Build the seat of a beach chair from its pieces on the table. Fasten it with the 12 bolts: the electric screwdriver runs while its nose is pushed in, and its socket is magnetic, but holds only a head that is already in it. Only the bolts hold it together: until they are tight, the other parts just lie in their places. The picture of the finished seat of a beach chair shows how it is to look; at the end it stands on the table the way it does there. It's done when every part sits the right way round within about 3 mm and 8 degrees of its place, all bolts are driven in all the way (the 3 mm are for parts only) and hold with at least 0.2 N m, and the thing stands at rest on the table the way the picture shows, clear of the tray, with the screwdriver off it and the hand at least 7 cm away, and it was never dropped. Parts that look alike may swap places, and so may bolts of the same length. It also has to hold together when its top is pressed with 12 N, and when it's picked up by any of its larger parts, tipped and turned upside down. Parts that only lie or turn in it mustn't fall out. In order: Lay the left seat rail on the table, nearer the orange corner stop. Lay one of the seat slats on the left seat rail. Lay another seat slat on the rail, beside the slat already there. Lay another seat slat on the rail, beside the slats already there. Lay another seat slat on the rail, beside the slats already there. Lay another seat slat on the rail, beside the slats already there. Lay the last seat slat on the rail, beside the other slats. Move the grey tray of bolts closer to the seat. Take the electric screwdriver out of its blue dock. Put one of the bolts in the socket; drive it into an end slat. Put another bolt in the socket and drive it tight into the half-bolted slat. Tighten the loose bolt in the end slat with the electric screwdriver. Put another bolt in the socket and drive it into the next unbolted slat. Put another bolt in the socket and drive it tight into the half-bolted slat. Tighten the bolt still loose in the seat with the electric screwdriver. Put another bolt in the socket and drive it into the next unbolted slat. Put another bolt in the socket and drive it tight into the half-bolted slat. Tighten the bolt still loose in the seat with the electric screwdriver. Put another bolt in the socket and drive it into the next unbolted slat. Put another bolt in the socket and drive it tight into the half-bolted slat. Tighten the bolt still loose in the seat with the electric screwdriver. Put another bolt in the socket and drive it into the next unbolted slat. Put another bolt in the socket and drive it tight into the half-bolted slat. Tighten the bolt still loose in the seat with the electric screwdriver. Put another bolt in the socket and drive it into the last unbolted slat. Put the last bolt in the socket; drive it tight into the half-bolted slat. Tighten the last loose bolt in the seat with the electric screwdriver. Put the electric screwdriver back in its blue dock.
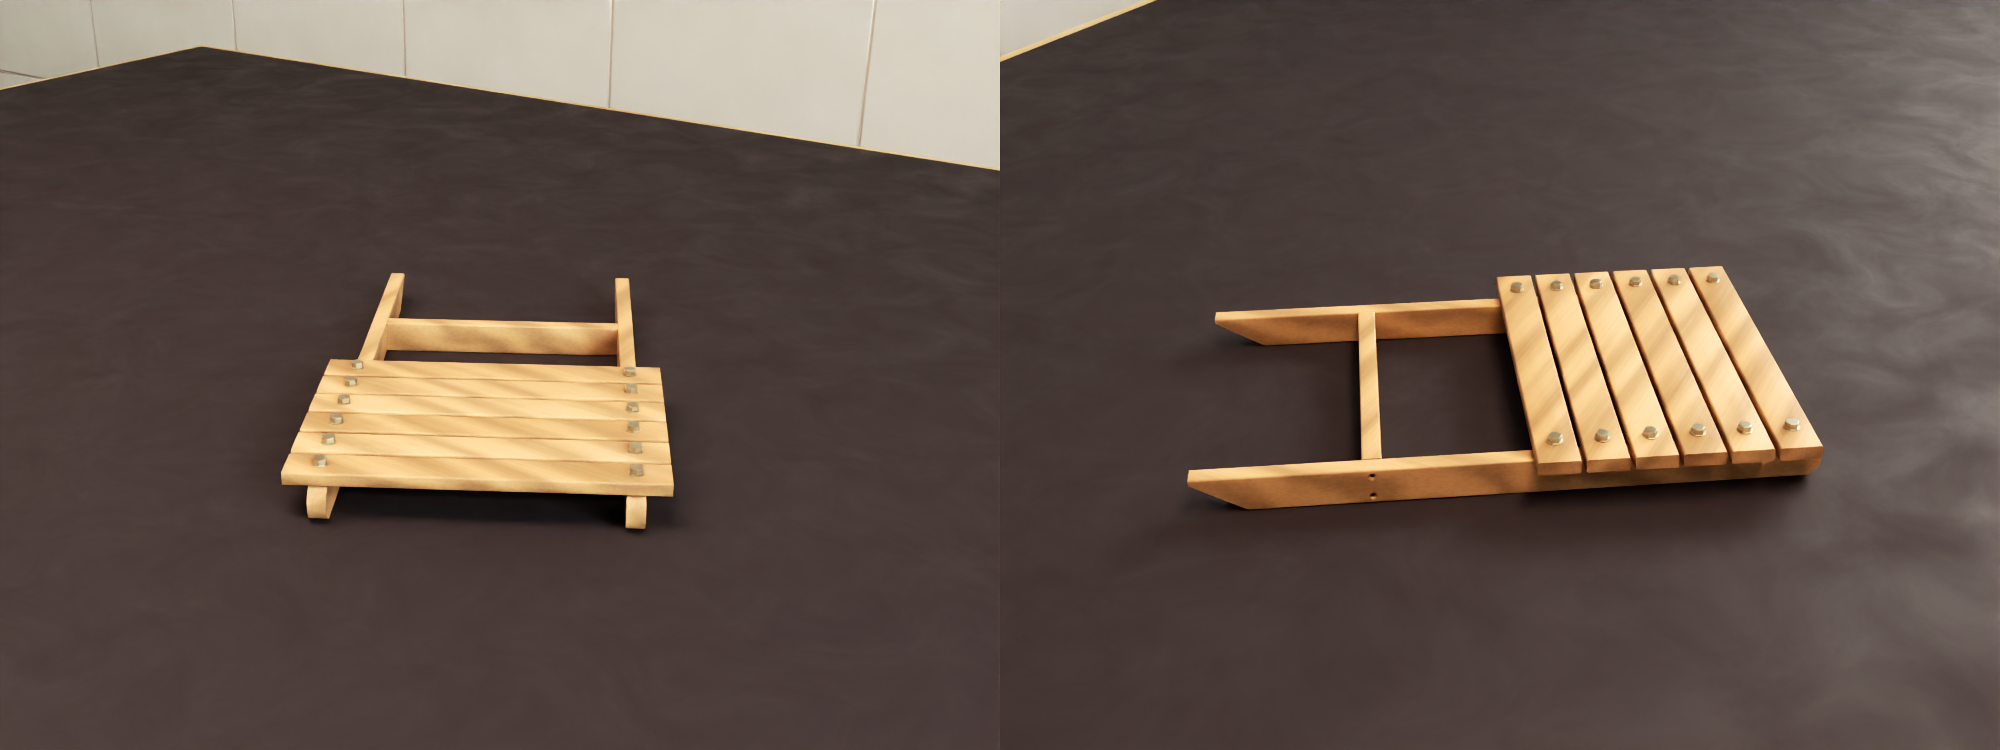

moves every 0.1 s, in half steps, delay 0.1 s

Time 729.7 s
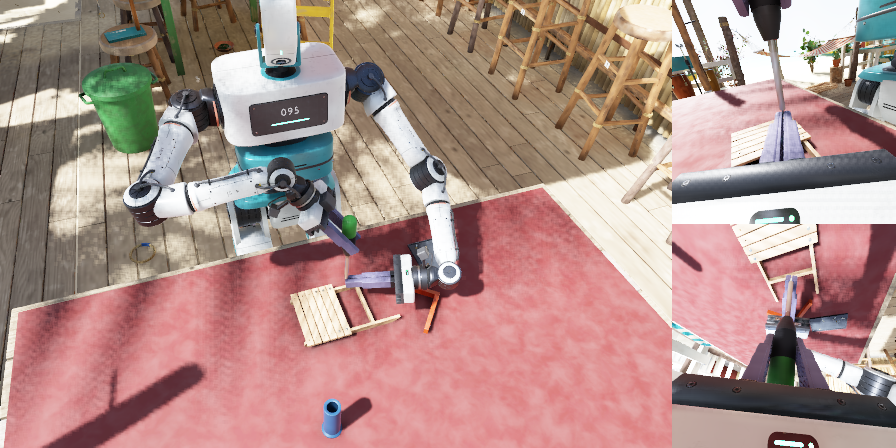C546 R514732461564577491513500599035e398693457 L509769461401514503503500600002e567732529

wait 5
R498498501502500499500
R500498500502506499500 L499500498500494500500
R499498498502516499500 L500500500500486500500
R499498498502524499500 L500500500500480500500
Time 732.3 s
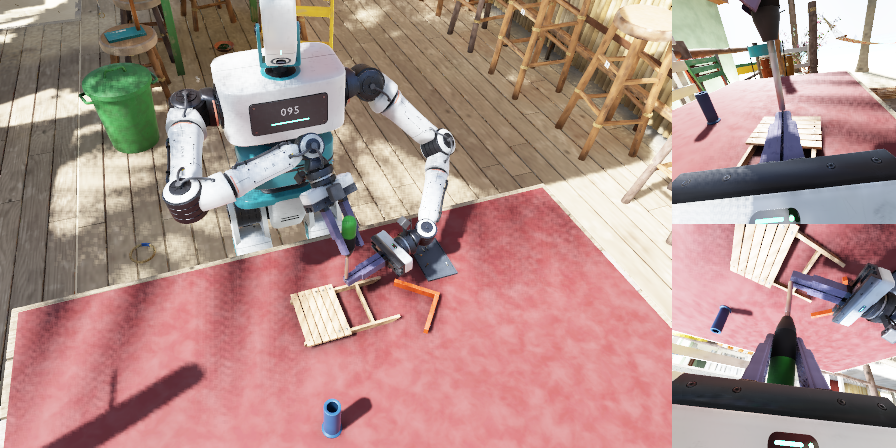C546 R513732457539577449579500561035e419691457 L509768461417514446445499584001e580736568

hold
hold
R500498500500500500500
hold
hold
hold
L500502500500500500515
L500502500500500500513
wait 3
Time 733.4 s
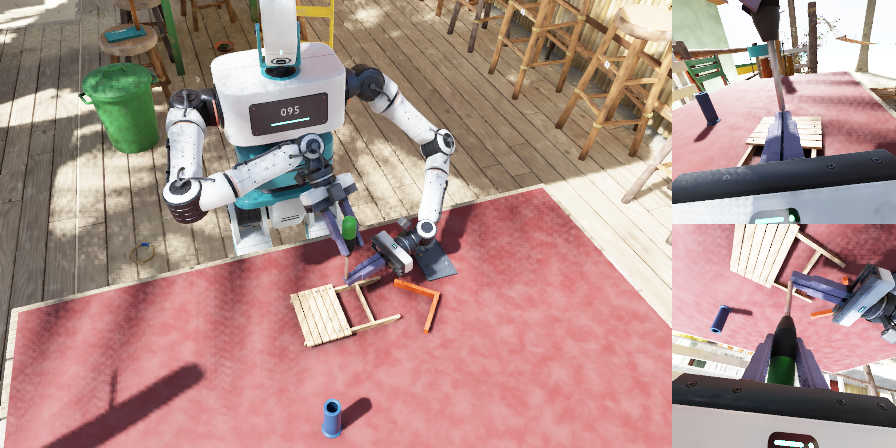C546 R513732457539577449579500561035e419691457 L509769461417514446445499584009e580736567

hold
R496498497
R490498494
R483500489500494500500
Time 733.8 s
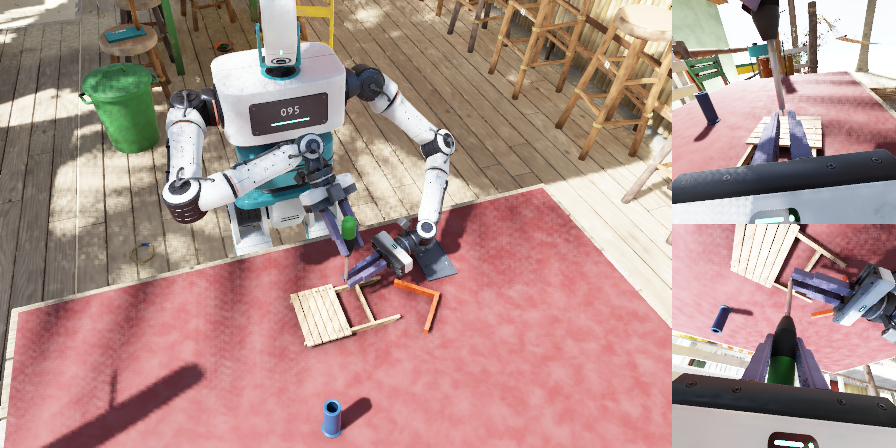C546 R512732457539577449579500561035e419691457 L509769461417514446445499584014e580736567

R478502480501486502500
R481504474502474504500e439496497
R489506472505462504500 L499500498501500497500
R493506472504454503500 L494506494503502489497
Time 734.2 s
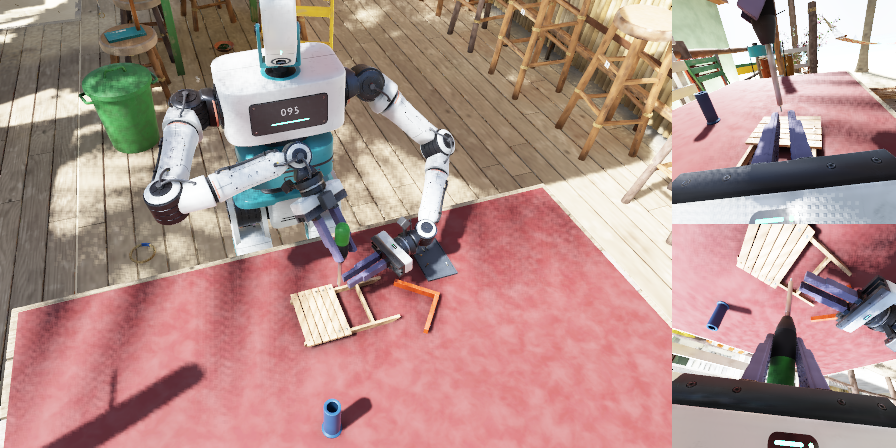C546 R508733452545578457569500572035e409691456 L509769461417515446445499584014e580736568

R496506472502450499500 L486514487510508476507
R499512469498454496500 L479524479517514461490e522456436
R497516461497462495500 L477530474522520449500
R491526455497472495500 L476534472525522445489e503444389
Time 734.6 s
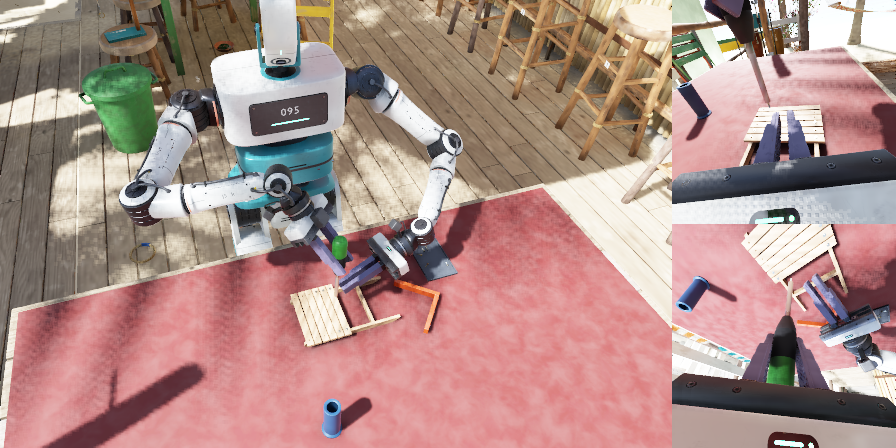C546 R508736445557578476540499592035e395693457 L505772458419537455452502588011e583731559

R488538445498486496500 L479536475525522450500
R488546449497494499500 L479538479521518459500
R492544461498498501500 L480538484513512474500
R495534475 L482536492507506487500
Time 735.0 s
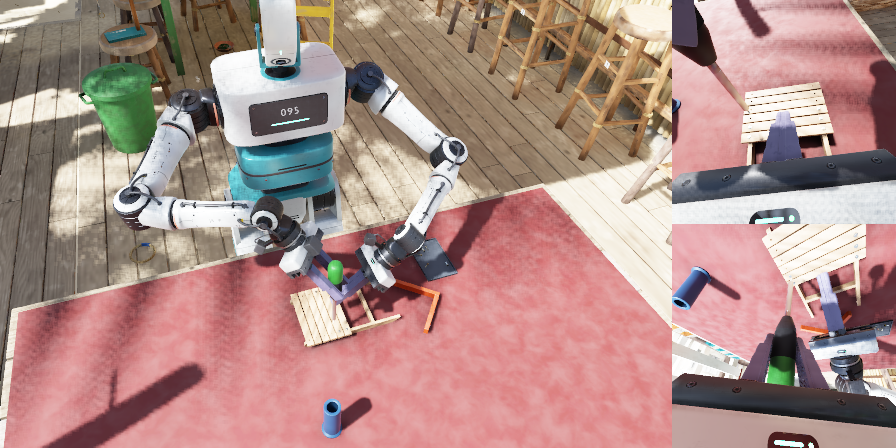C546 R506744434561577481530499595035e390698459 L500780452431568475467501594000e581721536

R499522489e500504500 L487530498
R499510498 L495522498
L499518503
R498498501 L500518504
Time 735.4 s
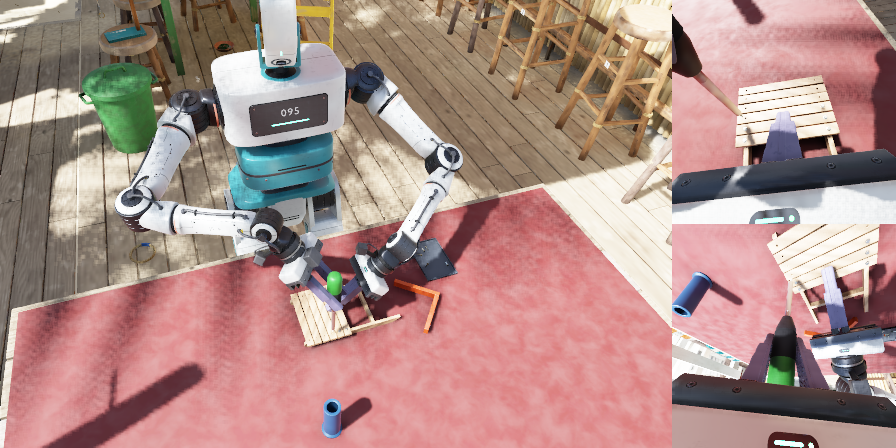C546 R506749432561577481530500595035e390700459 L498785451433571478469500595000e577723531

L500520504
R500500500 L500522504
hold
hold
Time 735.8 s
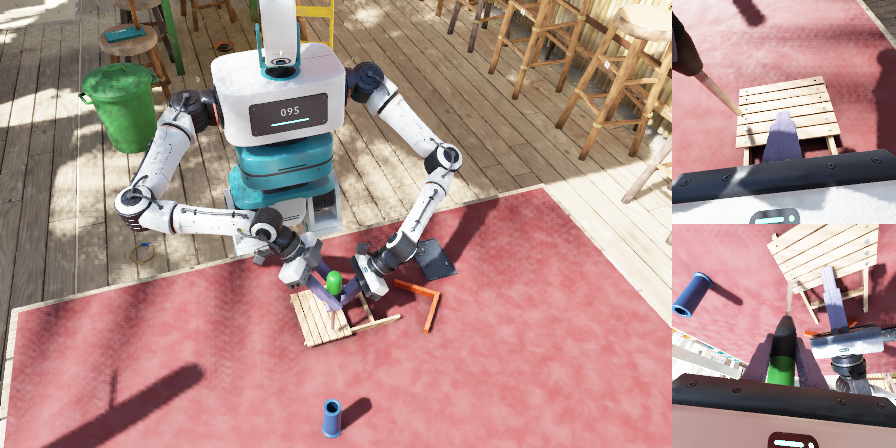C546 R506749432561577481530500595035e390700459 L498785451432570477468501595000e577723532

hold
hold
hold
hold
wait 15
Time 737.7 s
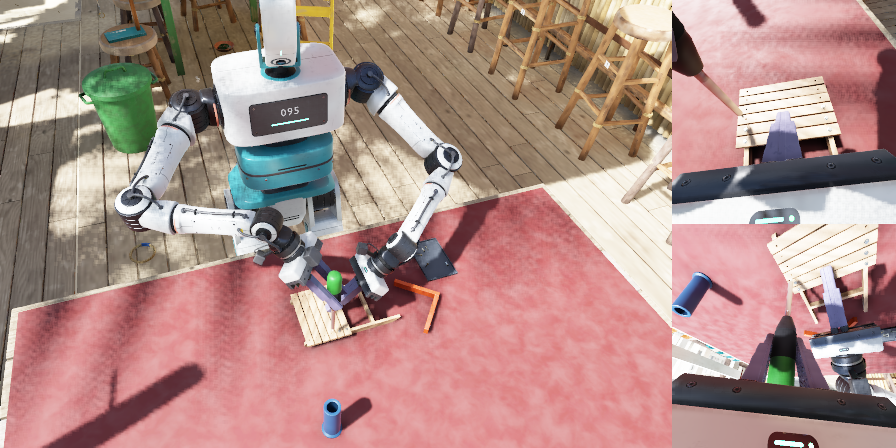C546 R506749432561577481530500595035e390700459 L498785451432570477468501595000e577724532

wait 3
R499502498
R499506498
R499510498
R499512498
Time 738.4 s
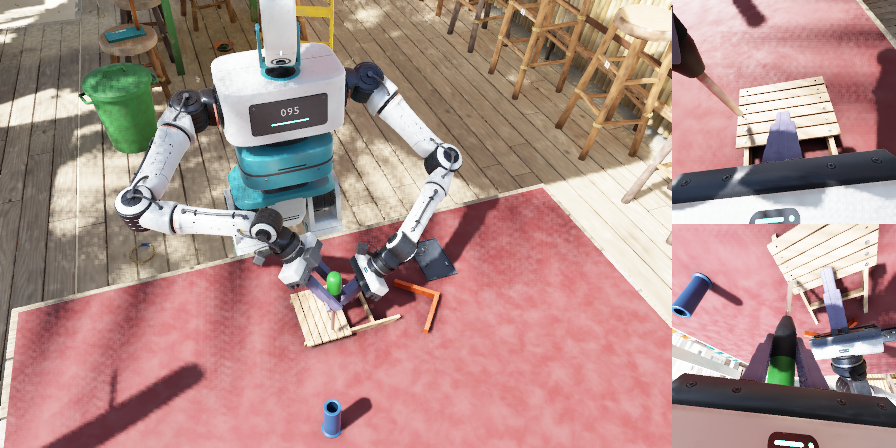C546 R506750432561577481530500595035e390700459 L498785451432570477468501595000e577724532

R499510498
R499506498
R499504498
hold
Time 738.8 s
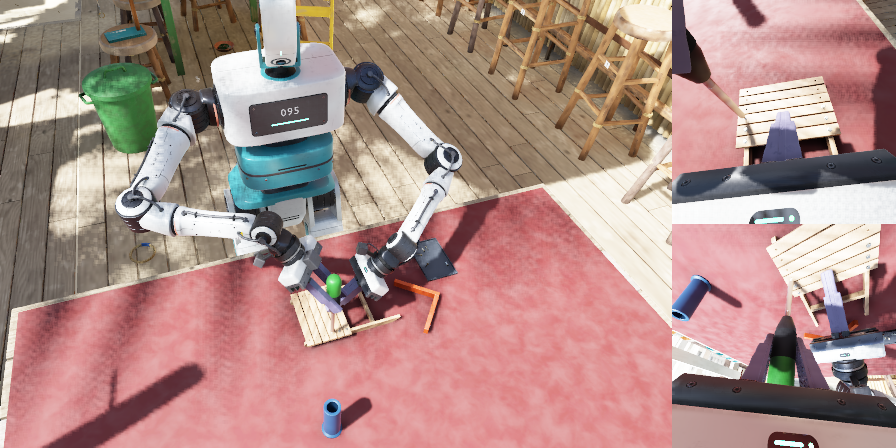C546 R505752432561577481530500595035e390702459 L498785451432570477468501595000e577724532

R500502500
hold
hold
R501500497
hold
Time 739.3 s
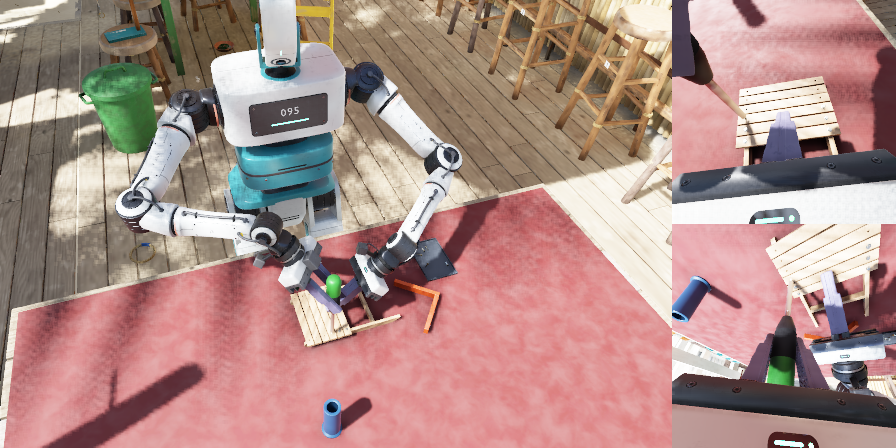C546 R505752432561577481530500595035e390702459 L498785451432570477468501595000e577724532

hold
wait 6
R500500500
R500502500
R499504498
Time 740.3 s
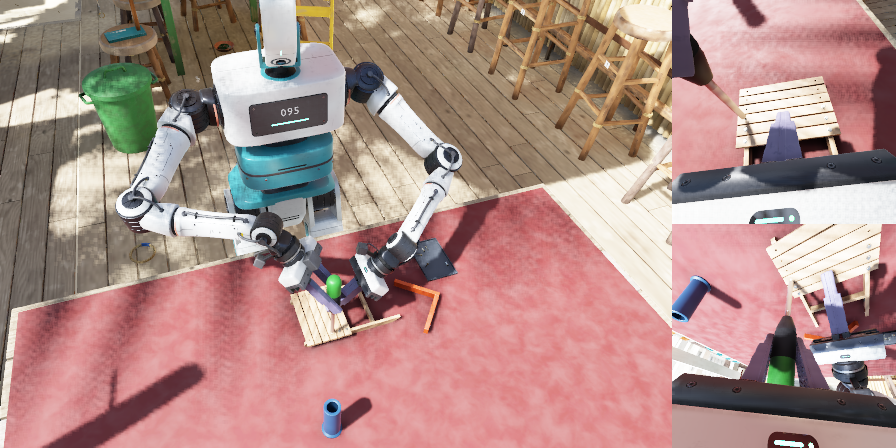C546 R505752432561577481530500595035e390702459 L498785451432570477468501595000e577724532

R501504497
R501504497
hold
R499502498
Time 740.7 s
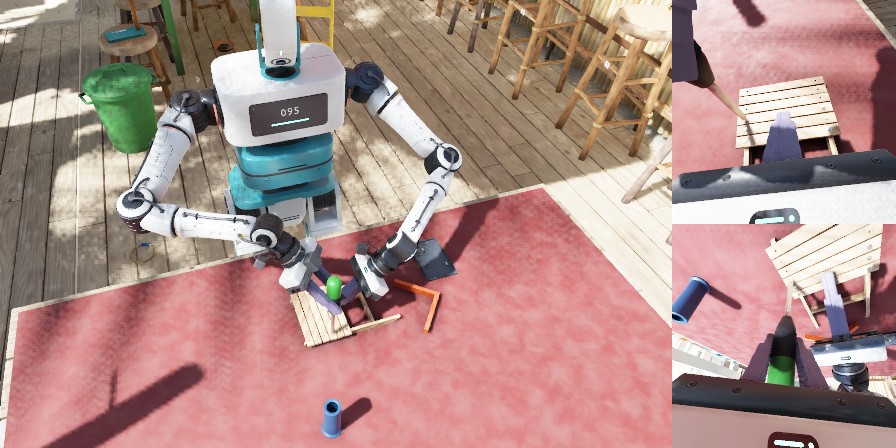C546 R505754432561577481530500595035e390702459 L498785451432570477468501595000e577724532

R499502498
R499502498
hold
hold
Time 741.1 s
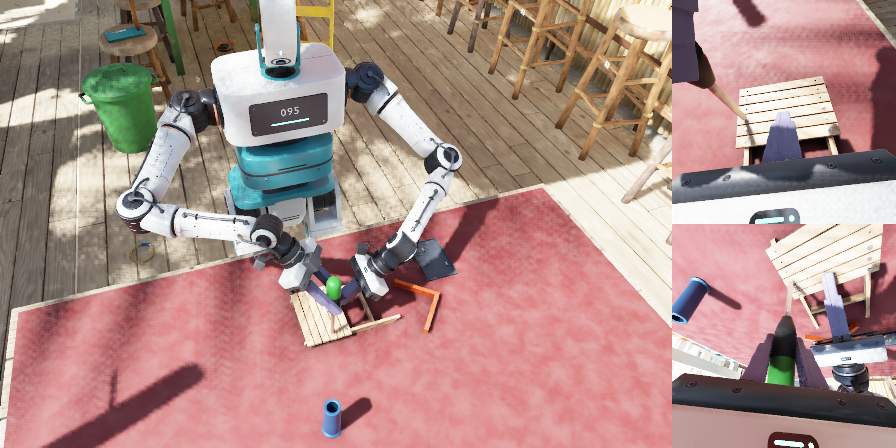C546 R505754432561577481530500595035e390703459 L498785451432570477468501595000e577724532

hold
hold
hold
hold
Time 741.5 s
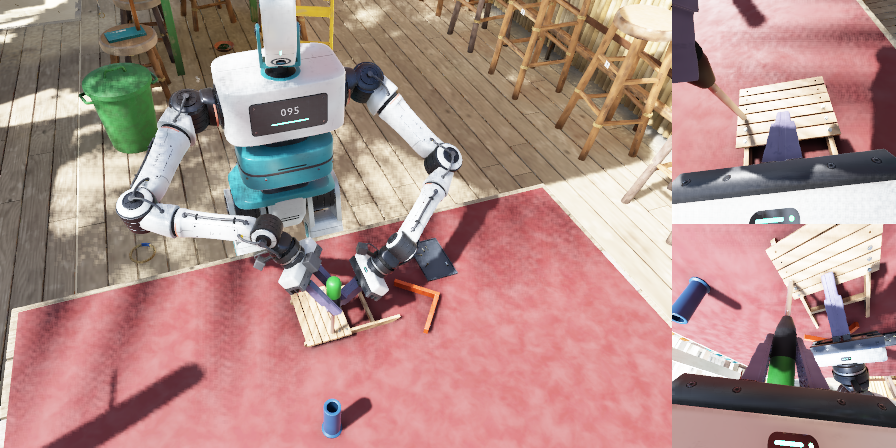C546 R505754432561577481530500595035e390703459 L498785451432570477468501595000e577724532

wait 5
R500502500
R498500501
hold
R497500499
